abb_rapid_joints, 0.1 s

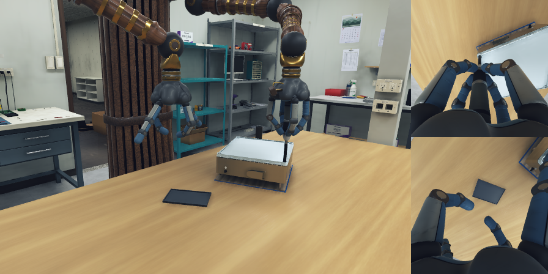R joints 58 88 -126 121 67 -61 60, 513 -284 972, 0 0 -100, 99 16 0, 40, tips 0 -30 163, 146 0 158, 0 30 163, -146 0 158. L joints 14 83 -114 71 -90 65 -77, 763 20 984, 1 1 -100, -71 -70 -2, 22, tips 0 20 177, 19 0 177, 1 -22 178, -23 0 178. Torso joints 535. Base. Camera 1210 -853 1198, -67 70 -25, 72 69 1
T_ROB_R: MoveAbsJ [58.0,87.6,-125.6,120.5,67.4,-61.1,60.3], vmax, fine, tool0;
T_ROB_R: g_MoveTo 40.0;
T_ROB_R: Set_thumb [0.0,-29.7,162.5];
T_ROB_R: Set_index [146.1,0.3,157.5];
T_ROB_R: Set_middle [0.1,29.9,162.7];
T_ROB_R: Set_ring [-146.0,0.1,157.6];
T_ROB_L: MoveAbsJ [14.2,83.5,-114.4,70.9,-89.5,65.0,-77.0], vmax, fine, tool0;
T_ROB_L: g_MoveTo 22.4;
T_ROB_L: Set_thumb [0.0,19.7,177.1];
T_ROB_L: Set_index [19.4,0.3,176.6];
T_ROB_L: Set_middle [0.7,-22.3,177.9];
T_ROB_L: Set_ring [-23.0,0.4,178.4];
Set_torso [534.5];
Set_base [0.0,0.0,0.0];

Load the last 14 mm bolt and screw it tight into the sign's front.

T_ROB_R: g_MoveTo 40.3;
T_ROB_R: Set_thumb [0.0,-29.3,162.4];
T_ROB_R: Set_index [146.4,0.3,157.3];
T_ROB_R: Set_middle [0.1,30.1,162.6];
T_ROB_R: Set_ring [-146.4,0.1,157.5];
T_ROB_L: MoveAbsJ [14.3,83.5,-114.3,71.1,-89.6,64.8,-77.0], vmax, fine, tool0;
T_ROB_L: g_MoveTo 7.4;
T_ROB_L: Set_thumb [0.0,-1.9,163.3];
T_ROB_L: Set_index [-9.6,-1.7,156.6];
T_ROB_L: Set_middle [-3.3,12.7,152.9];
T_ROB_L: Set_ring [14.1,-2.5,151.4];
Set_base [-0.1,0.0,0.0];
